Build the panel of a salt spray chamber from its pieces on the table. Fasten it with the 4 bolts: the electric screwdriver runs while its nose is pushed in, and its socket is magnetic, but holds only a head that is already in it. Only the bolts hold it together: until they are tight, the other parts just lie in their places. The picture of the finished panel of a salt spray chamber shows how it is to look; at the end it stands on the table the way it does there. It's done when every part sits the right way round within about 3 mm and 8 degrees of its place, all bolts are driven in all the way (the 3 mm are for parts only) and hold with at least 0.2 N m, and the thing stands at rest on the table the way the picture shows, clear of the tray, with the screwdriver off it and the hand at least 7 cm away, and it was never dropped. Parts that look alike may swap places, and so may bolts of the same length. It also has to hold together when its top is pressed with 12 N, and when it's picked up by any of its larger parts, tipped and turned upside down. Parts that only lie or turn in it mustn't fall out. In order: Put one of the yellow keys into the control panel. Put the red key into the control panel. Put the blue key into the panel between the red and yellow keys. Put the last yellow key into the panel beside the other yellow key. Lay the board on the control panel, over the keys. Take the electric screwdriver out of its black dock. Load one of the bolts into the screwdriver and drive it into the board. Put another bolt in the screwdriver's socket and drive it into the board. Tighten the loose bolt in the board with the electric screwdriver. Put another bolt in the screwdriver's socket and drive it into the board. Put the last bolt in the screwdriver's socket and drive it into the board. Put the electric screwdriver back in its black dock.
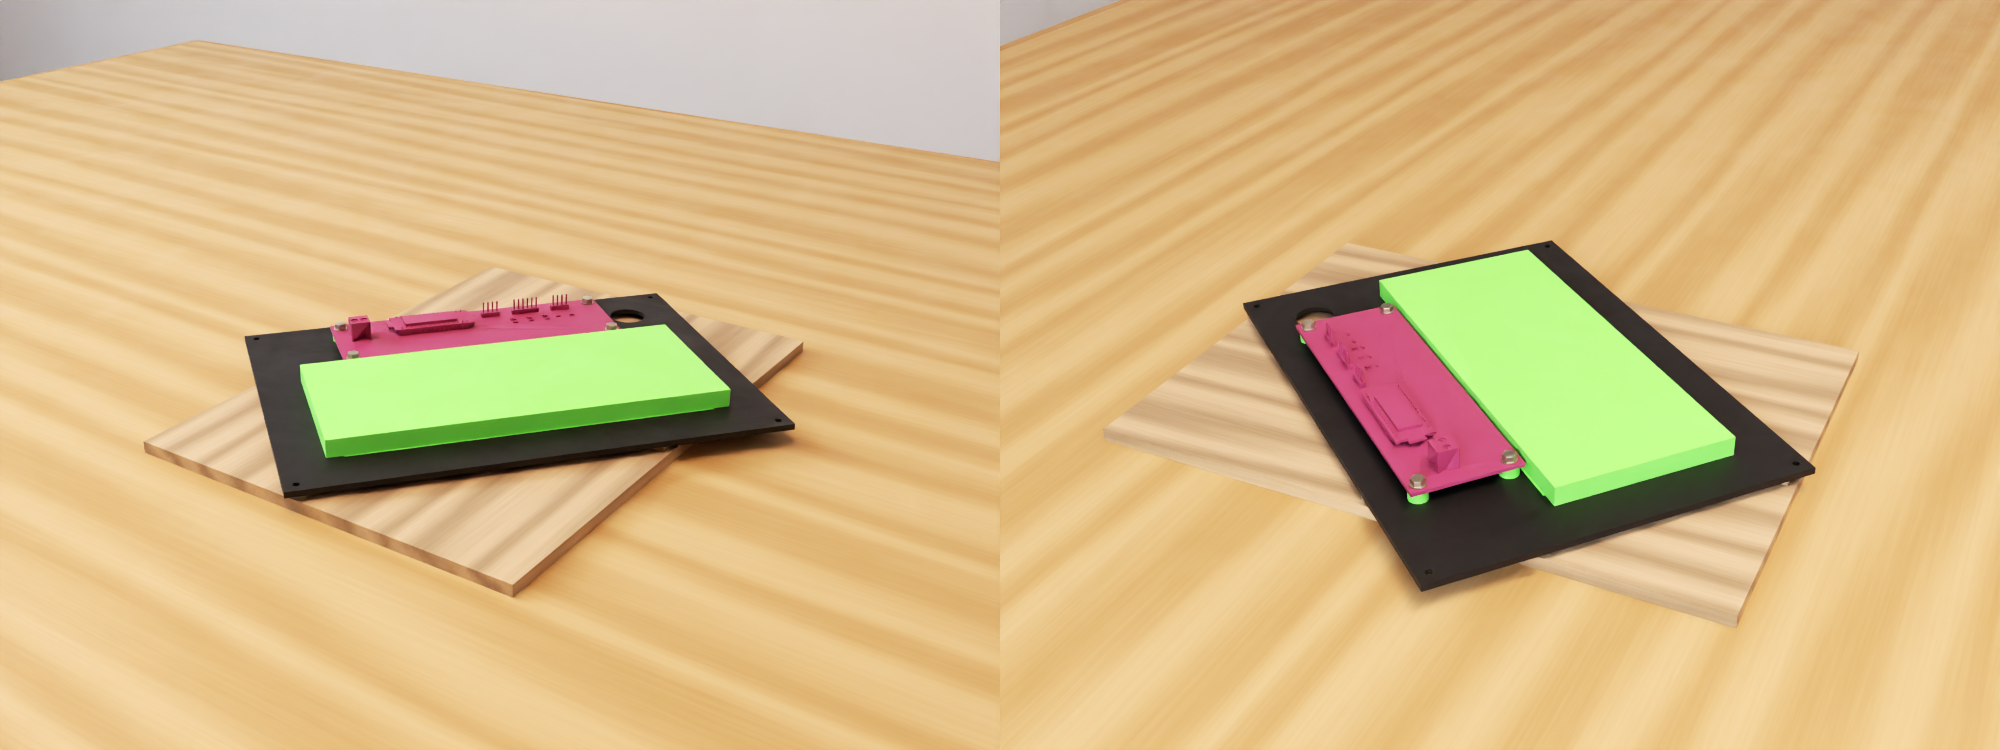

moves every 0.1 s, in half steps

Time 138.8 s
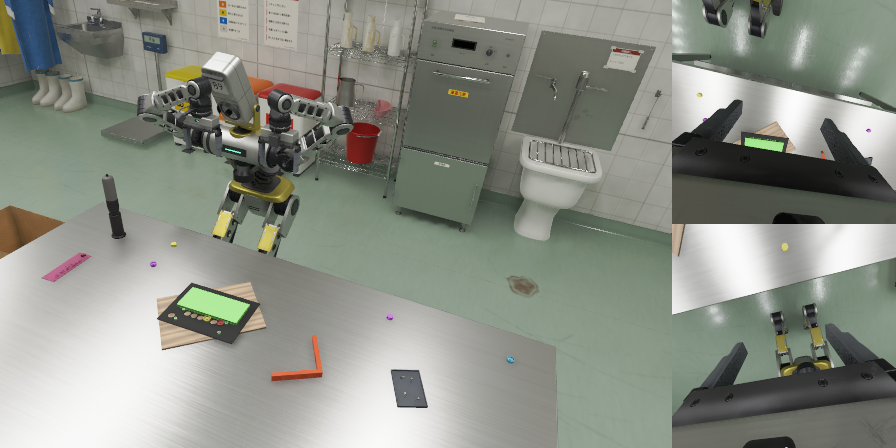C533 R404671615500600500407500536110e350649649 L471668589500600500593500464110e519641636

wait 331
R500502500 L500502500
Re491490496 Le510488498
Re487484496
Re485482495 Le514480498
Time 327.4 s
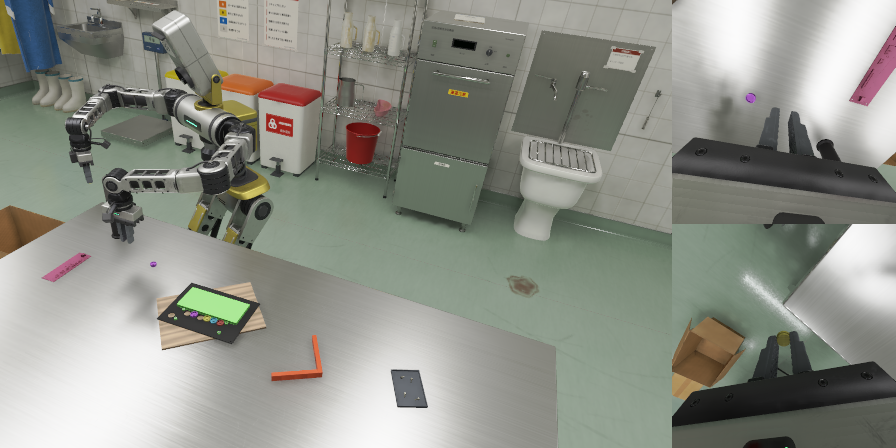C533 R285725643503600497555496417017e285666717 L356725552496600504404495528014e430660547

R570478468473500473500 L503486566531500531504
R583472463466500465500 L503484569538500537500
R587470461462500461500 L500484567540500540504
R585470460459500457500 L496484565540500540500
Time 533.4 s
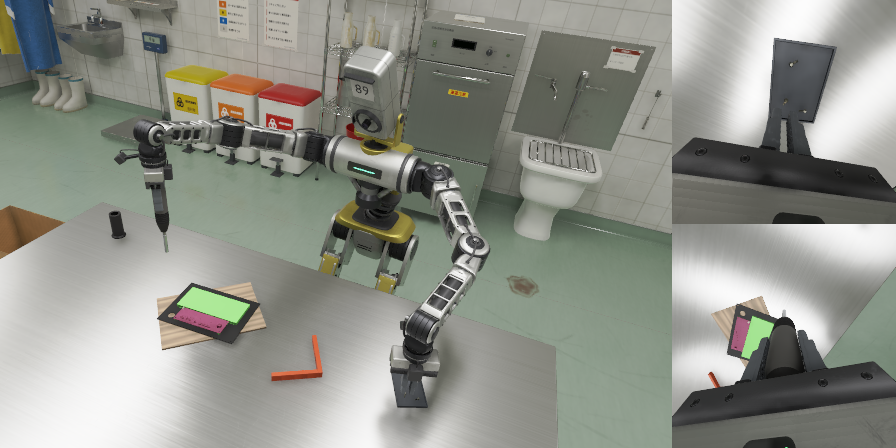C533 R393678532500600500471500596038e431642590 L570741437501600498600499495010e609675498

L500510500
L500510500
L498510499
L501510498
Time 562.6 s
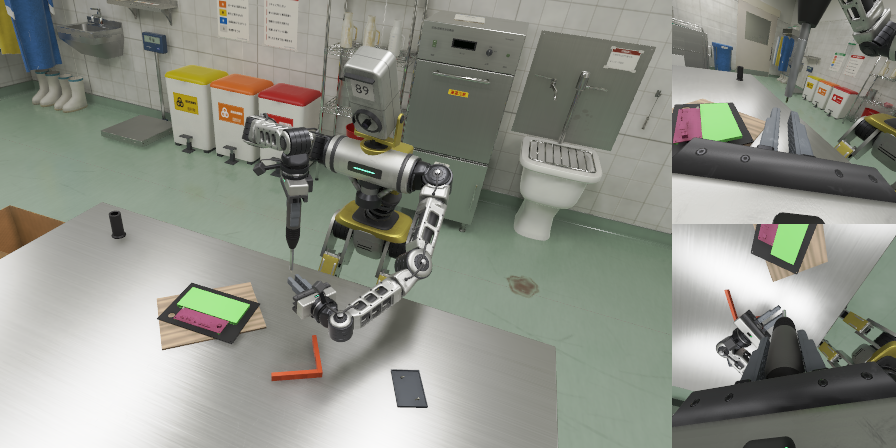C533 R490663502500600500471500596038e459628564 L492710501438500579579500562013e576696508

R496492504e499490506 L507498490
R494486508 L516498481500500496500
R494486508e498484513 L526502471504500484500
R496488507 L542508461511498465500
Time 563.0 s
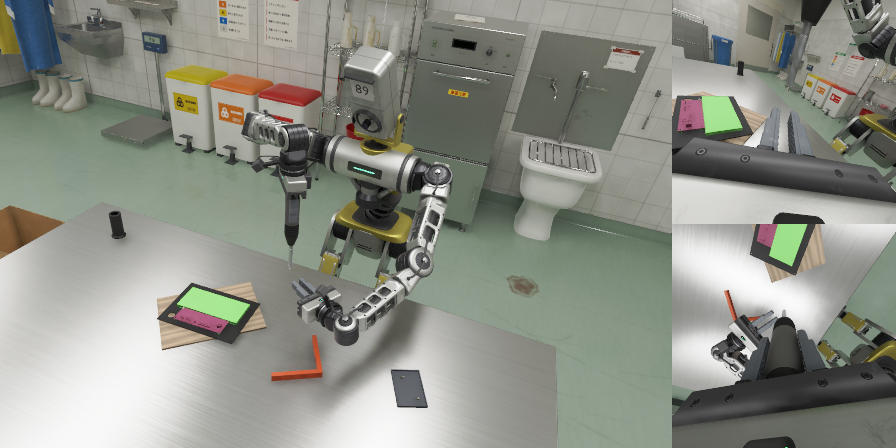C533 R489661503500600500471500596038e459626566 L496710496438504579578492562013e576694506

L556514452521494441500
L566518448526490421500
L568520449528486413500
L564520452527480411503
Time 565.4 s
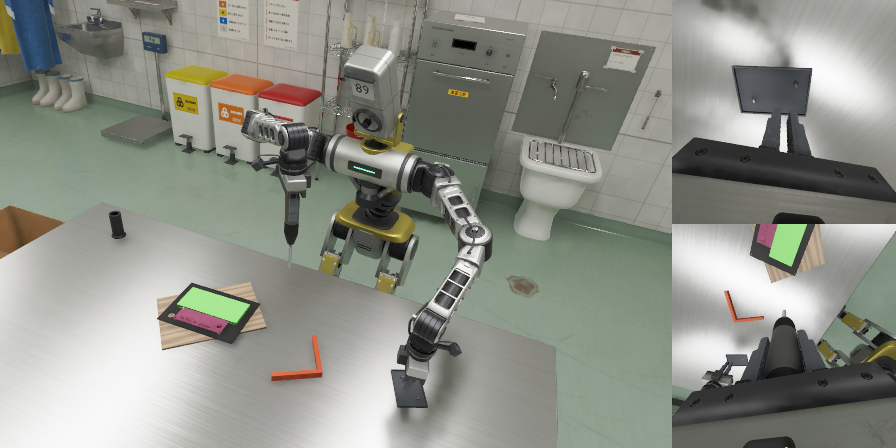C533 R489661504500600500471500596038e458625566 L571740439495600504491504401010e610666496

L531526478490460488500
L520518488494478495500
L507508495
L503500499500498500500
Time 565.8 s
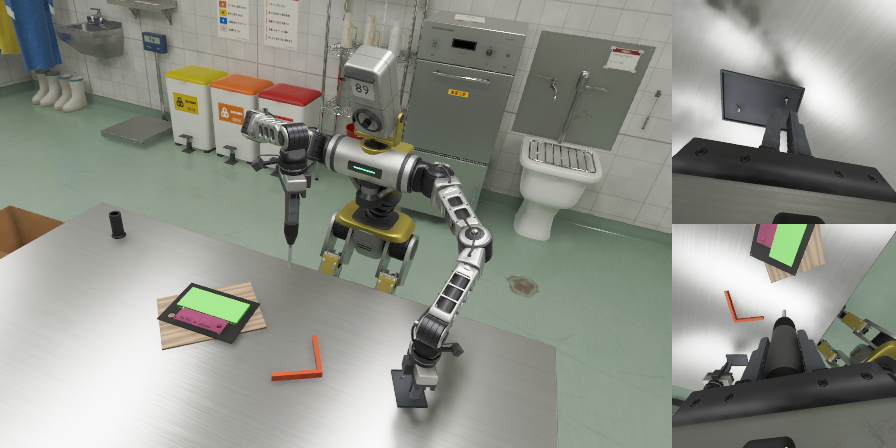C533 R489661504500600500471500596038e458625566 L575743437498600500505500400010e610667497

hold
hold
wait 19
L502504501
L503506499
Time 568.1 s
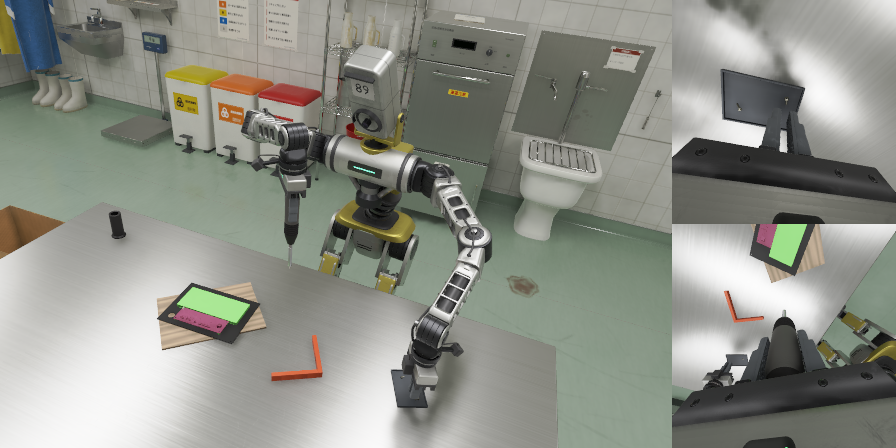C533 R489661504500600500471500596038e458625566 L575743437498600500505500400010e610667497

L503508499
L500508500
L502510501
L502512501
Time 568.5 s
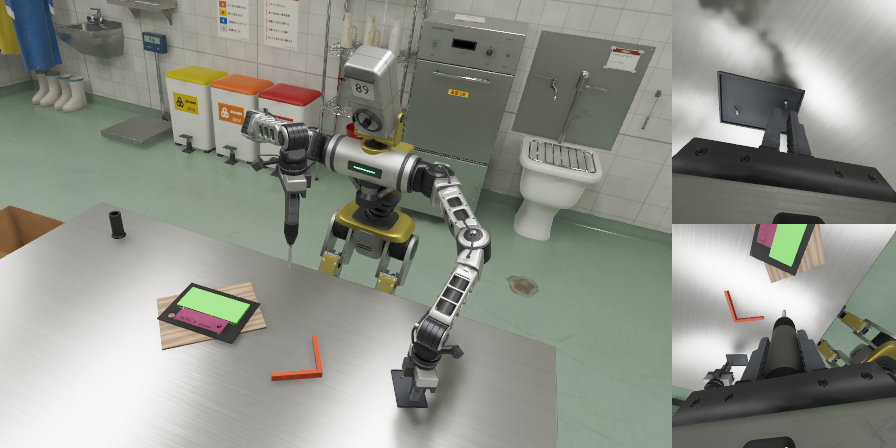C533 R489661504500600500471500596038e458625566 L575745437498600500505500400010e610668497

L502512501
L500510500
L500510500
L500510500
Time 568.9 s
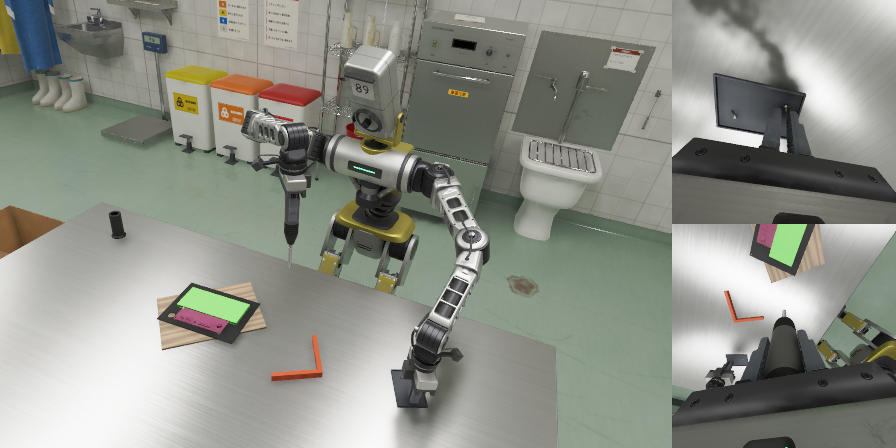C533 R489661504500600500471500596038e458625566 L575747437498600500505500400010e609669497

L502508501
L502504501
L503504499
L501504498
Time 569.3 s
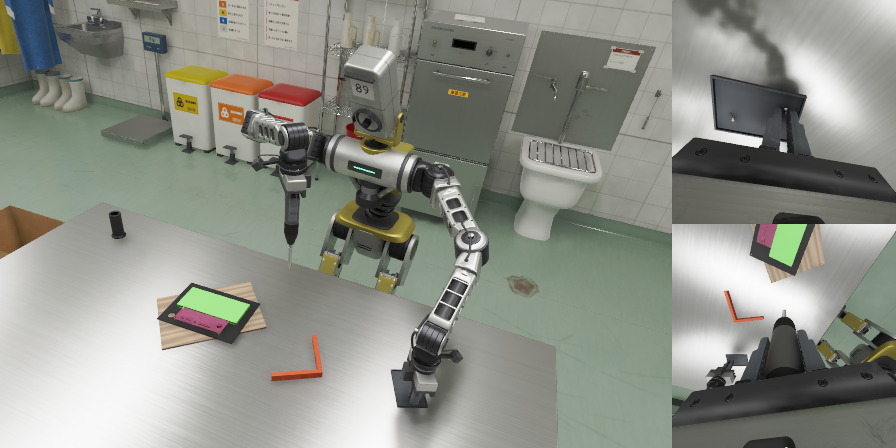C533 R489661504500600500471500596038e458625566 L576748437498600500505500400009e609670497

L501506498
L500500500
hold
hold
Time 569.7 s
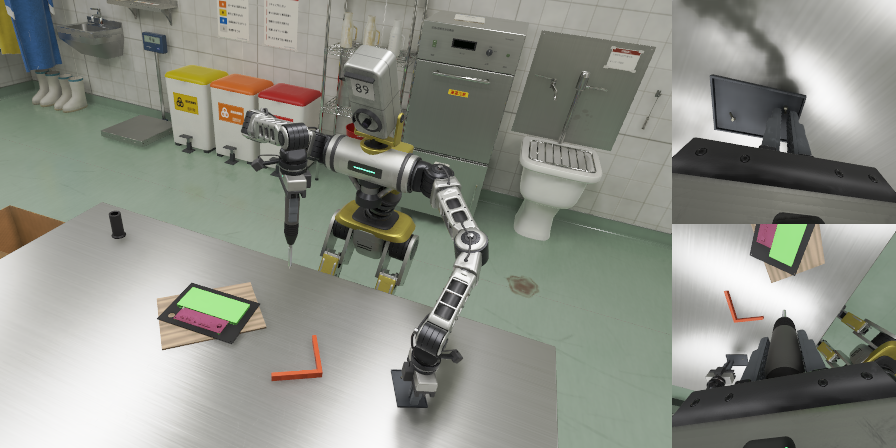C533 R489661504500600500471500596038e458625566 L576748437498600500505500400010e608670497

hold
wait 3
L500500500500500500497
hold
hold
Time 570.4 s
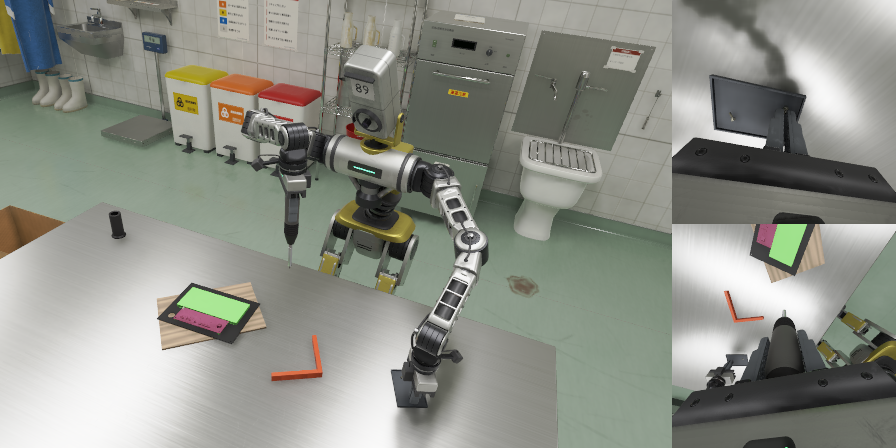C533 R489661504500600500471500596038e458625566 L576748436498600500505500400004e608670497

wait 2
L502500501
L504500502
L506502501
hold
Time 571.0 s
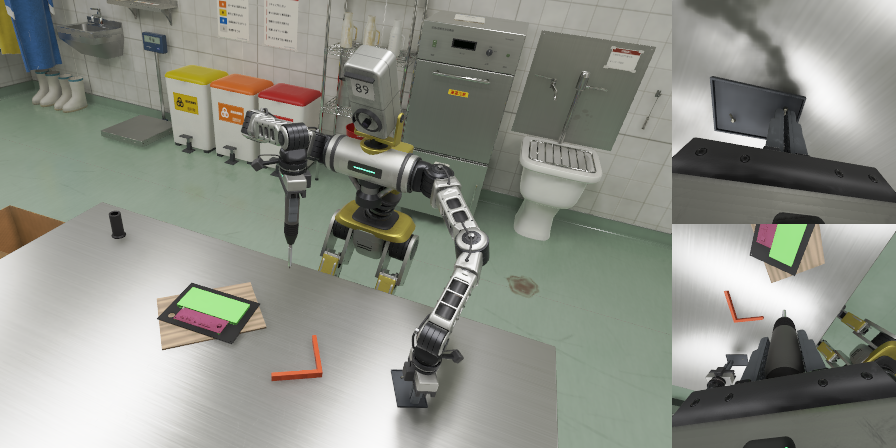C533 R489661504500600500471500596038e458625566 L576748437498600500505500400004e609670497

L503502499
L501504498500500500497
hold
hold
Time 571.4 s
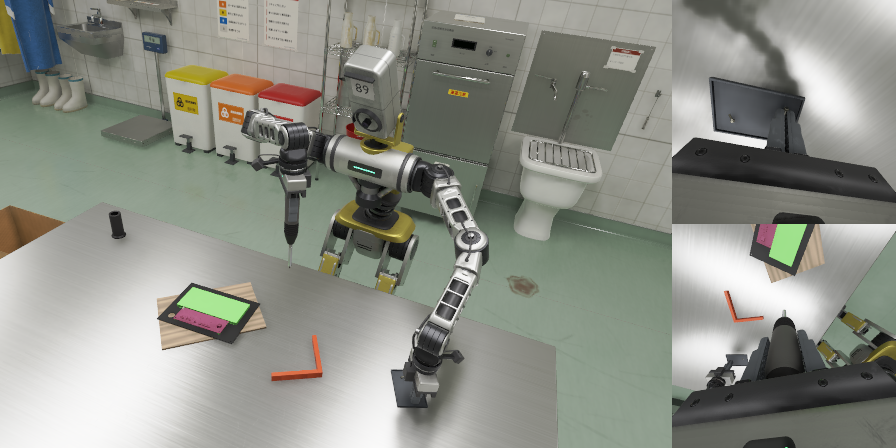C533 R489661504500600500471500596038e458625566 L576748436498600500505500400002e609670497

hold
hold
hold
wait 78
L500502500
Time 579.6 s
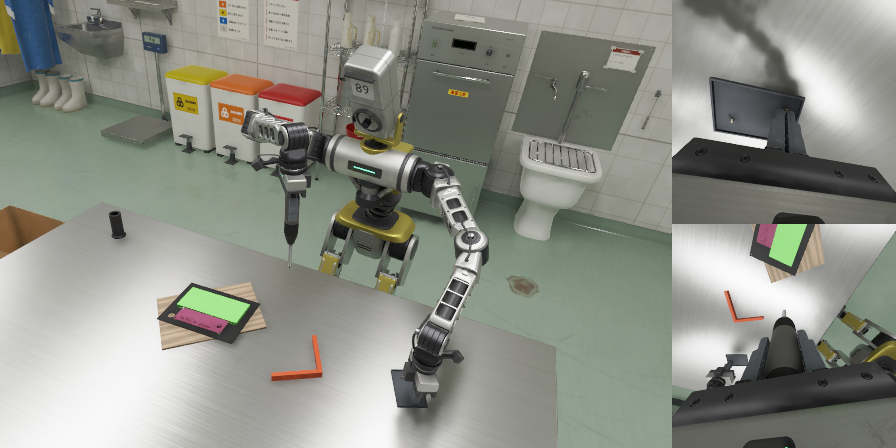C533 R489661504500600500471500596038e458625566 L576748436498600500505500400002e609670497

L500496500
L500486500
L499470502
L499458502499500497500
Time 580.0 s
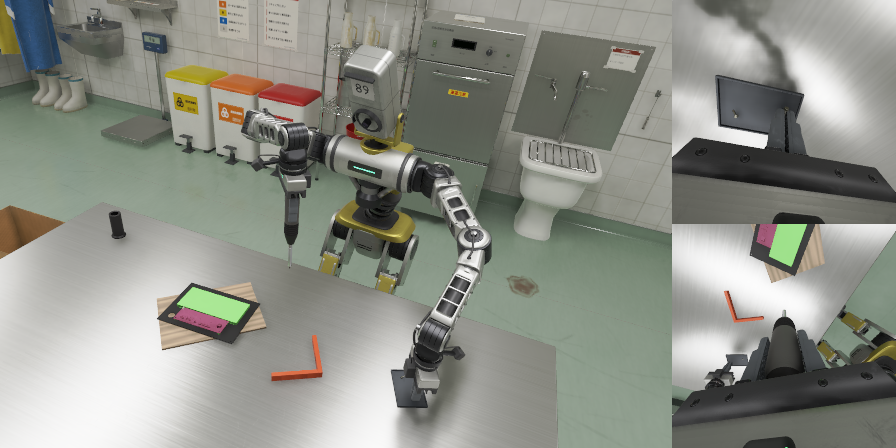C533 R489661504500600500471500596038e458625566 L576744437498600500505500400002e610669497

L500440500
L500428500
L500430500501500498500
L500440500
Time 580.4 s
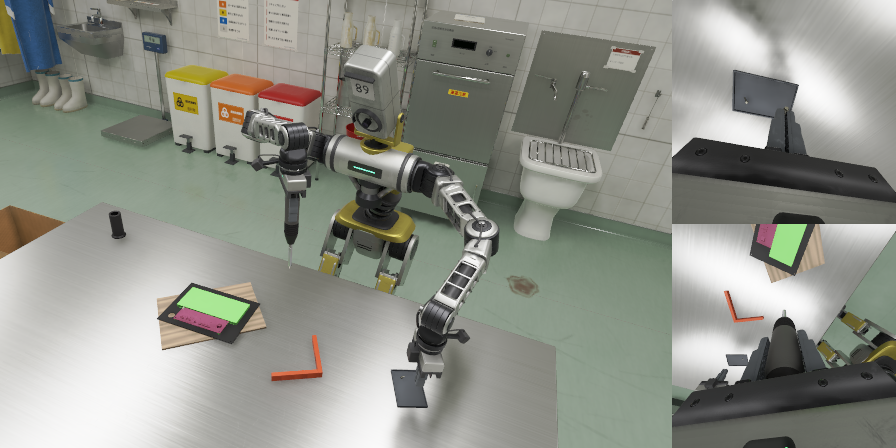C533 R489661504500600500471500596038e458625566 L576730436500600500505500400002e613662497

L500458500
L500474500
L501490503
hold
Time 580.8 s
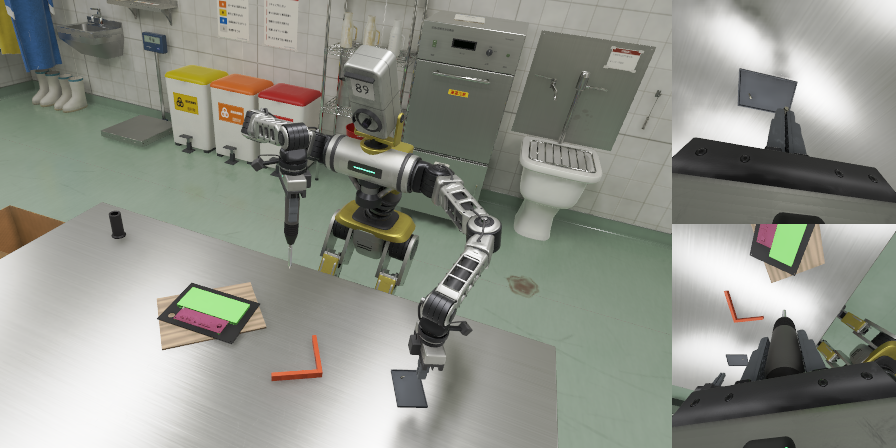C533 R489661504500600500471500596038e458625566 L576725437500600500505500400002e614659497

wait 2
L500500500
hold
R503496499 L504500500 B500500505
R513496493500496500500 L519500503500496500500 B500500519
R530498484500492500500 L547500508500492500500 B500500537
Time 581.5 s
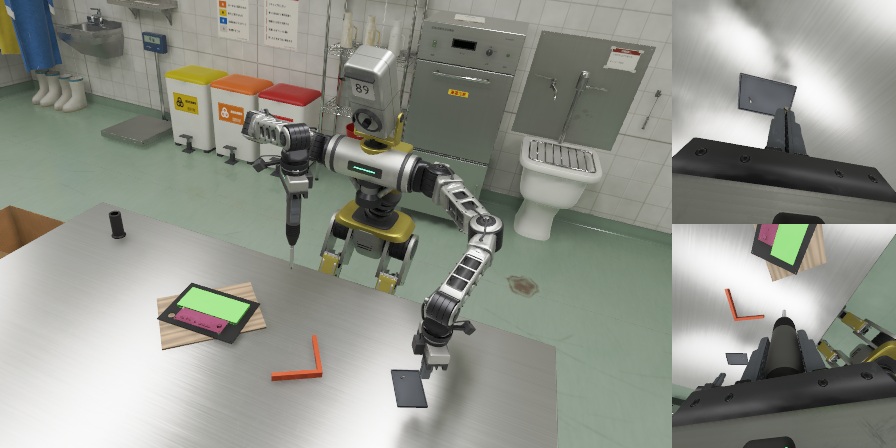C533 R491660502500600500468500595038e460625563 L581725437501600500508500400002e617659499

R548498475500488500500 L573500514500488500500 B500500552
R555496476500486500500 L580500520500486500500 B500500562
R544496484500490500500 L563500521500488500500 B500500565
R525498495499494502500 L535500515 B500500560
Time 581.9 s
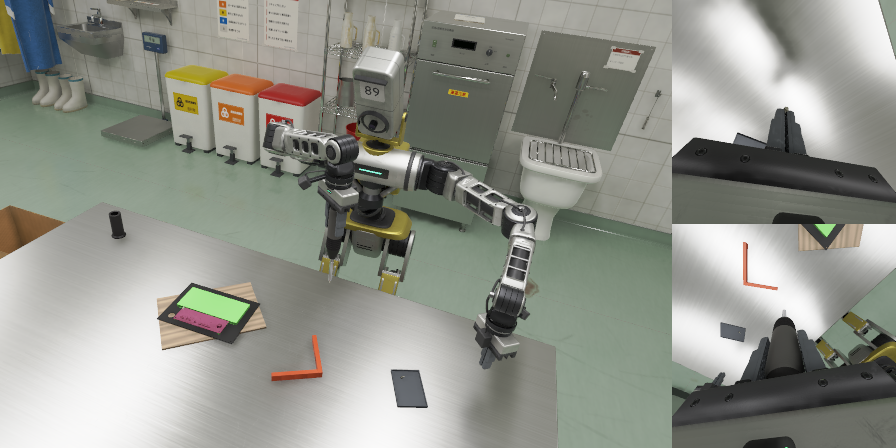C533 R521660489500600501445500583038e479626544 L624726450500600500534500406002e646658518

R502498501498498499500 L503498504 B500500550
R478498504498504499500 L471498486500504500500 B500500535
R456496507500510500500 L445498470500510500500 B500500517
R444498510500514500500 L431500463500514500500
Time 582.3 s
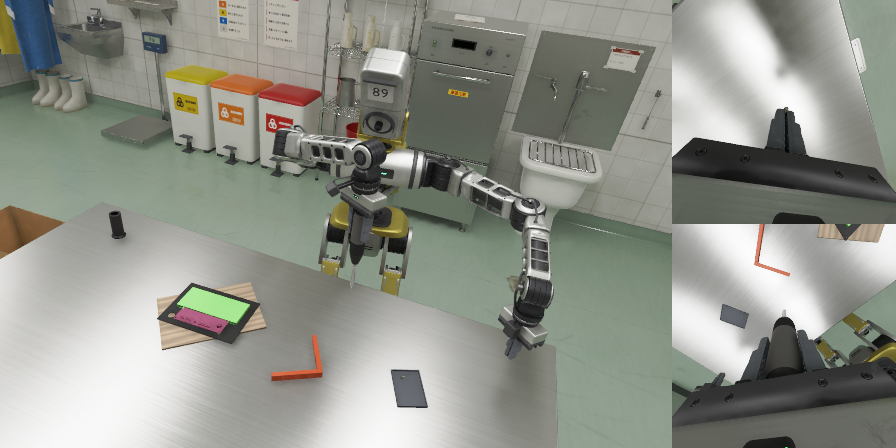C533 R531661487500600500438500578038e483626537 L637726457500600500542500409002e652658526

R445496511501514498500 L434500467501512498500
R463496511 L454500477500508500500
R486496506500504500500 L479500489
L495500497500502500500
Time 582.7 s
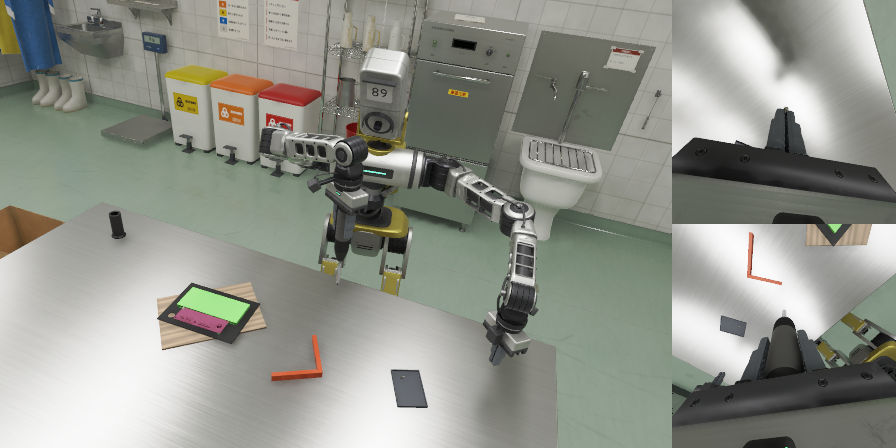C533 R522661489500600500443500582038e475626540 L626726451500600500535500407002e644659520

hold
R497498501
L498498499
hold
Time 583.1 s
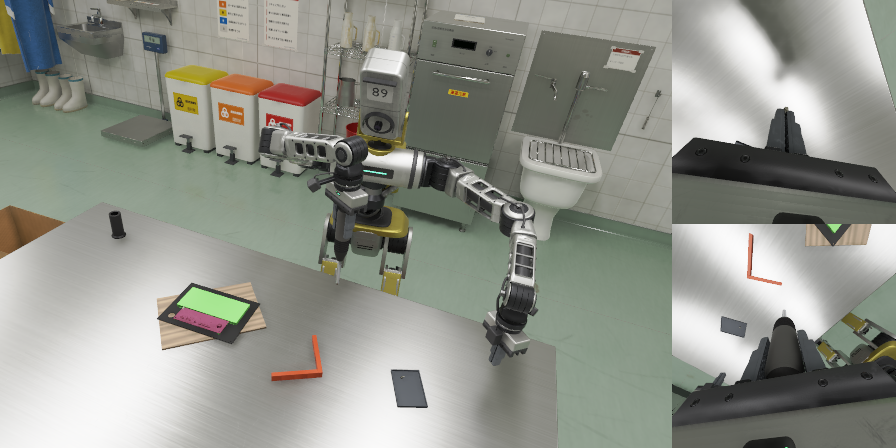C533 R522661489500600500444500583038e474626540 L626726451501600501535500406002e643659520

hold
L502500501
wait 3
R497498501
R491502500
R479506498
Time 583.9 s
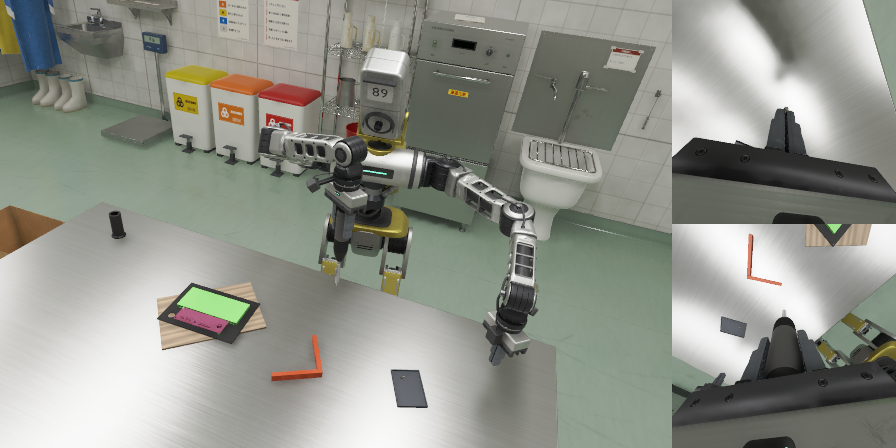C533 R521661489500600500444500583038e474626540 L626725451500600501535500406002e643659520

R456514494
R436518490
R416520489
R403522492
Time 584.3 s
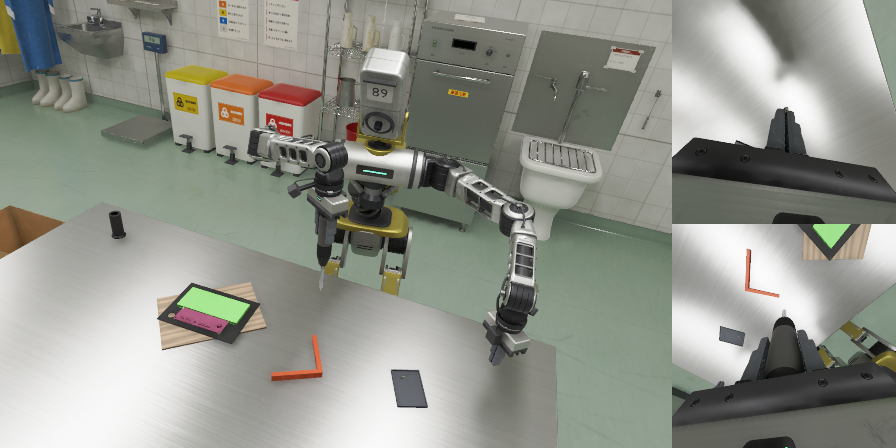C533 R509665487500600500443501582038e465629542 L626726451500600501535500406002e643659520

R398528489
R400530486
R400530486
R399530487
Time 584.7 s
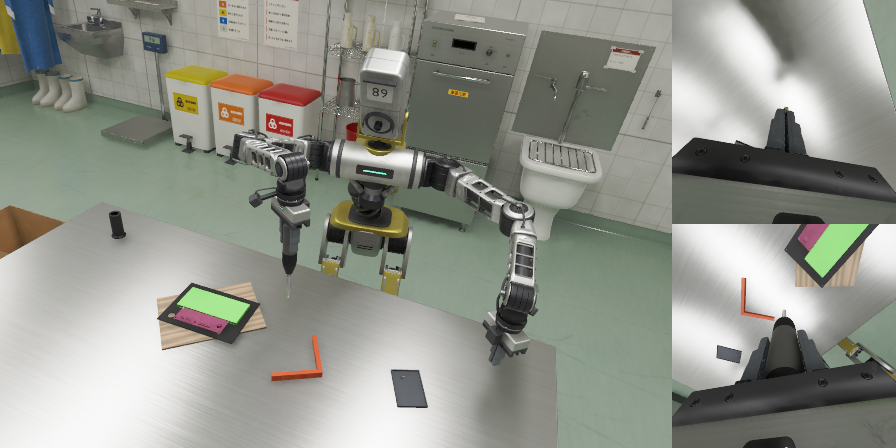C533 R487672485500600500444500583038e454635546 L626726451500600501535500406002e643659520

R401534488
R404540490e468520520
R409542490
R412542487
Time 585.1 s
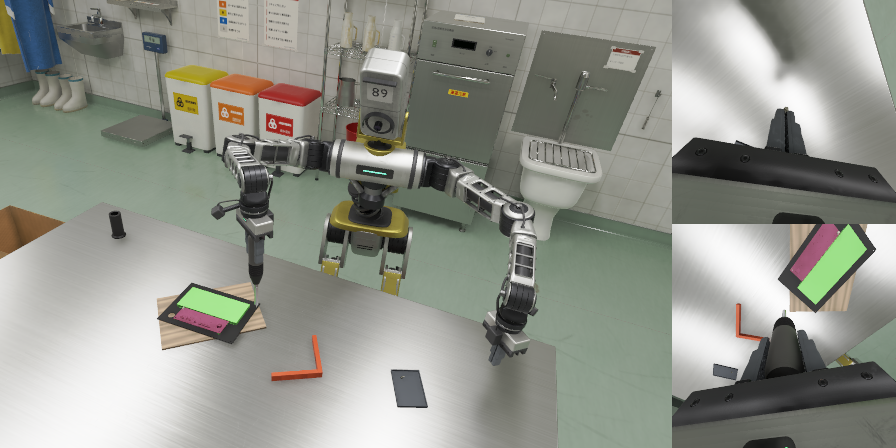C533 R466681482501600500444500583038e446640550 L626726451500600501535500406002e643659520

R413548486
R415554486
R428556491
R445552495
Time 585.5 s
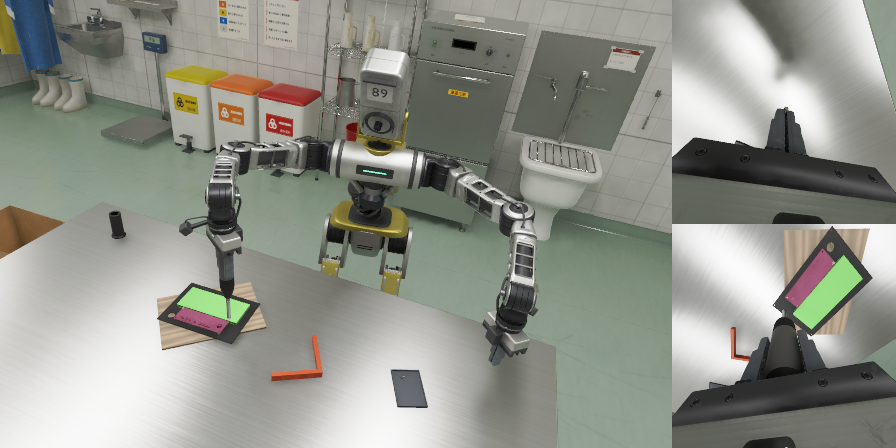C533 R449693480501600500444501583038e443646551 L626725451501600501535500406002e643659520

R466540496
R483526498
R494510499
hold
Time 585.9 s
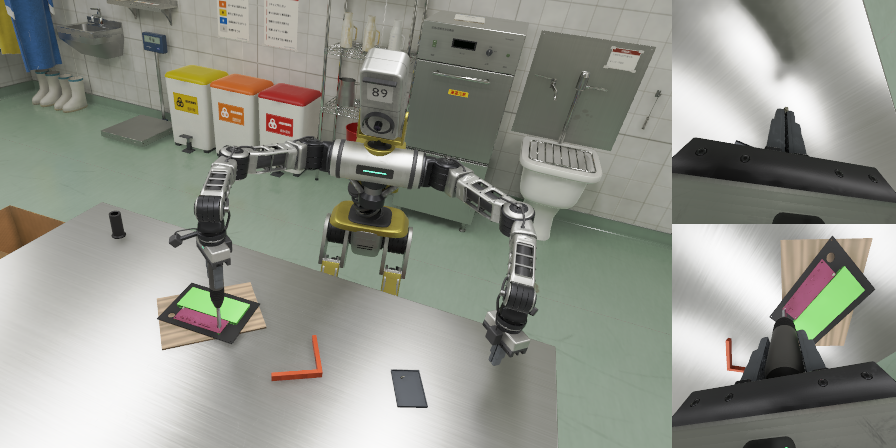C533 R443700479500600500444500583038e443649551 L626725451501600501535500406002e643659520

hold
hold
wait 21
R499500502
R499504502
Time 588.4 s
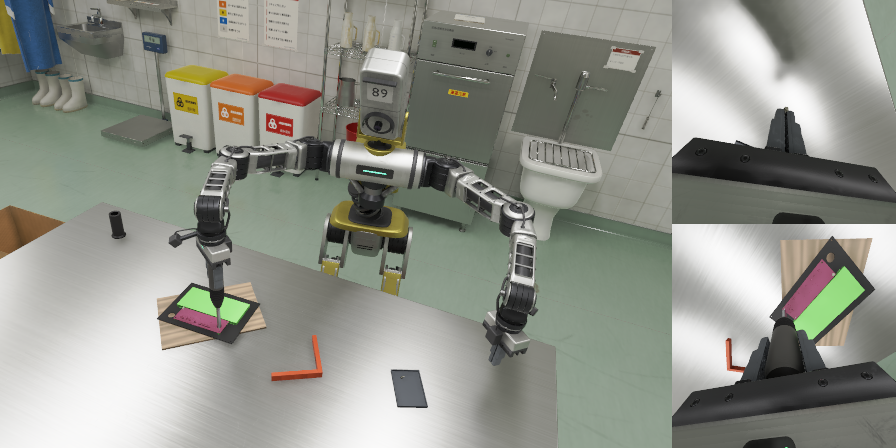C533 R443700479500600500444500583038e443649551 L626725451501600501535500406002e643659520

R499506502
R500504500
R500502500
R500500500
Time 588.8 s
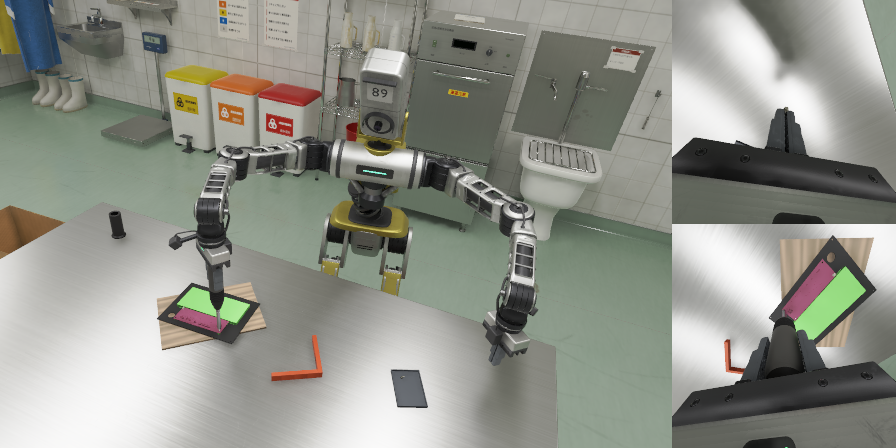C533 R443701479500600500444500583038e442650551 L626725451501600501535500406002e643659520

R500500500
R502502501
R502502501
R500502500
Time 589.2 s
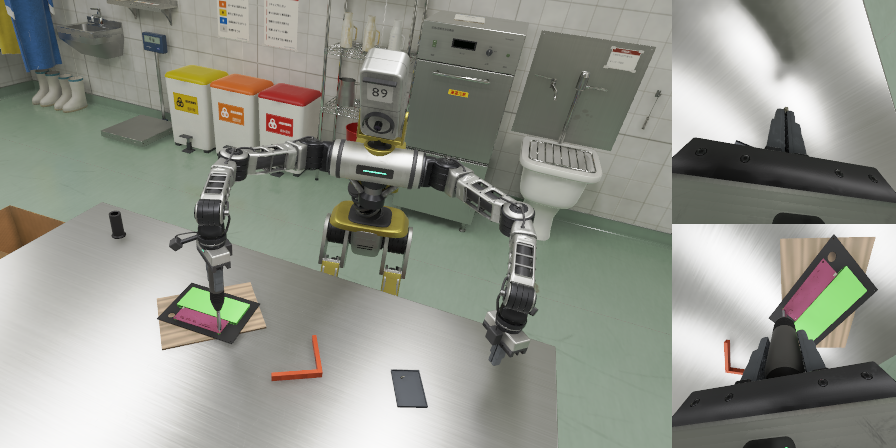C533 R443702479500600500444500583038e442650552 L626725451501600501535500406002e643659520

R500496500
hold
hold
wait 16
R497496501
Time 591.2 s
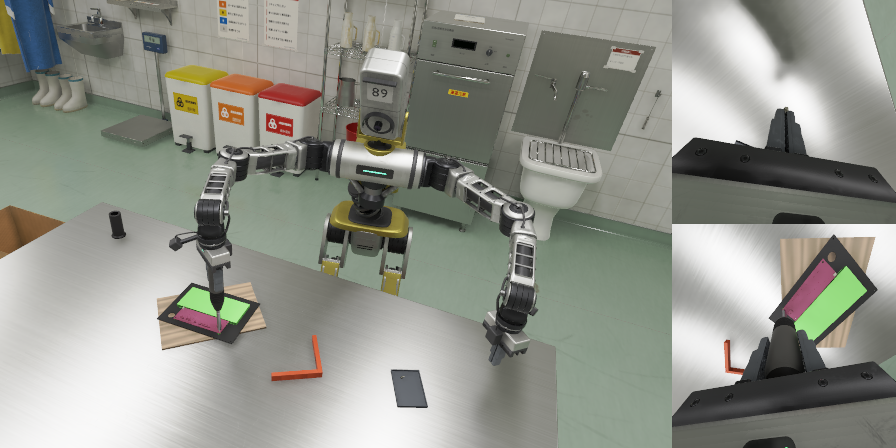C533 R443702479500600500444500583038e442650551 L626725451501600501535500406002e643659520

R497494501
hold
R500498500
R500502500
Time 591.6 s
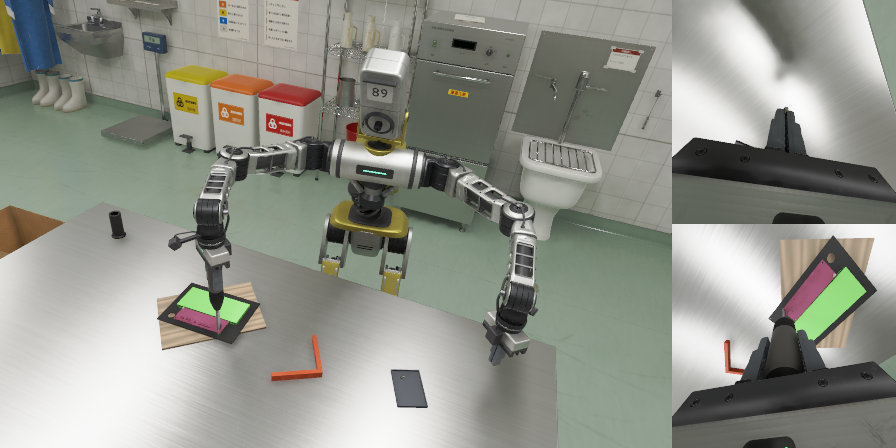C533 R443702479500600500444500583038e442650551 L626725451501600501535500406002e643659520

hold
R501502503
R501502503
R500504500
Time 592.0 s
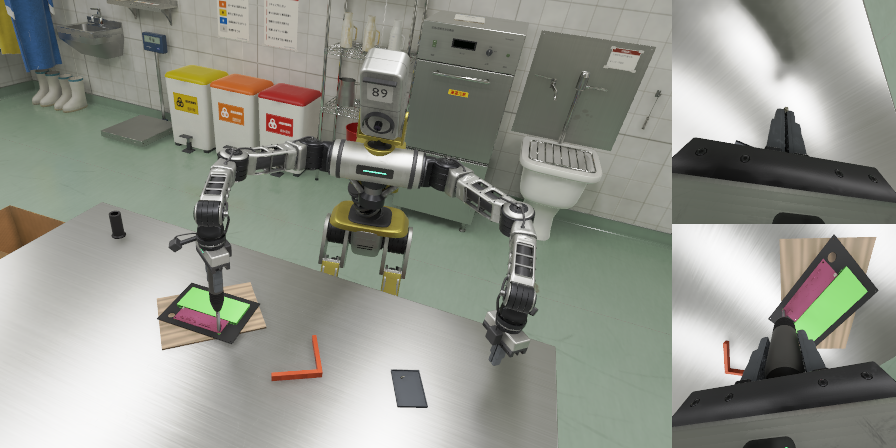C533 R443703479500600500444501583038e442651552 L626725451501600501535500406002e643659520

R500502500
R500496500
hold
hold
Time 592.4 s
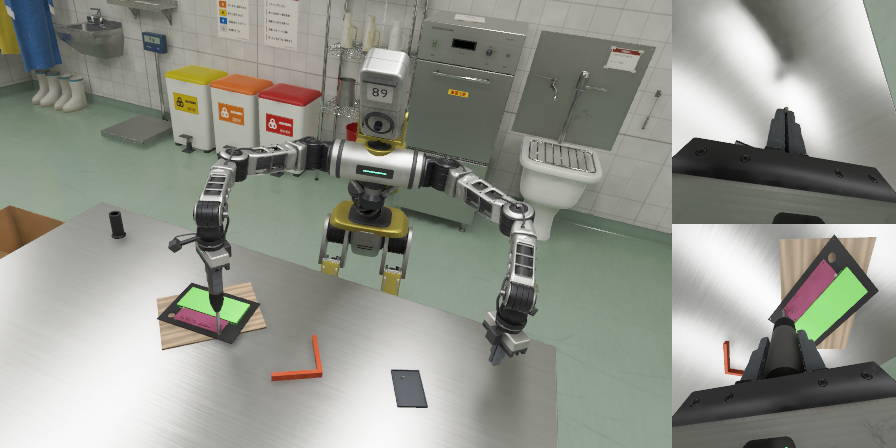C533 R443703479500600500444501583038e442651552 L626726451501600501535500406002e643659520

R502496501
hold
hold
hold
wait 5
